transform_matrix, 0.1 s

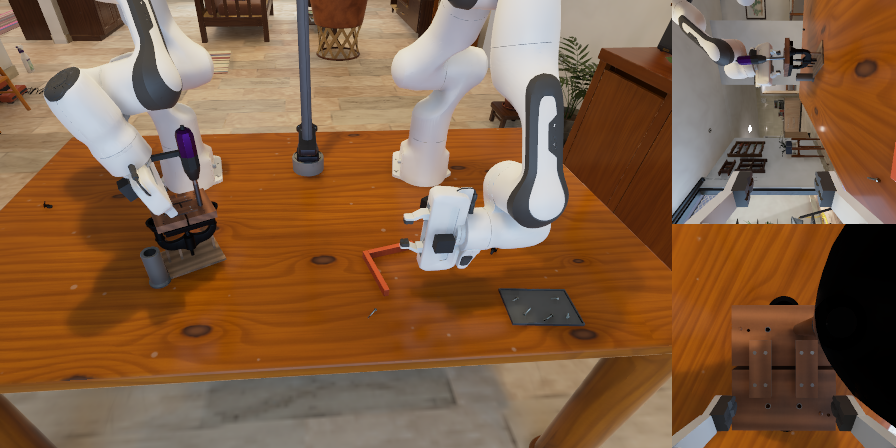R 409 -304 179, -16 30 -94, 90 45 0, 80. L 512 200 151, 0 -100 0, 0 0 -100, 52. Camera 1118 3 669, -78 6 -63, 7 100 1
right matrix: -0.418 0.895 -0.156 0.409 0.842 0.446 0.304 -0.304 0.341 -0.004 -0.940 0.179; gripper: 0.080
left matrix: -1.000 -0.004 0.003 0.512 -0.003 -0.001 -1.000 0.200 0.004 -1.000 0.001 0.151; gripper: 0.052

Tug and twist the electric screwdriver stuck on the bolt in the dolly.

right matrix: -0.417 0.895 -0.155 0.406 0.841 0.445 0.308 -0.300 0.345 -0.002 -0.939 0.173
left matrix: -1.000 -0.003 0.003 0.512 -0.003 -0.001 -1.000 0.200 0.003 -1.000 0.001 0.151
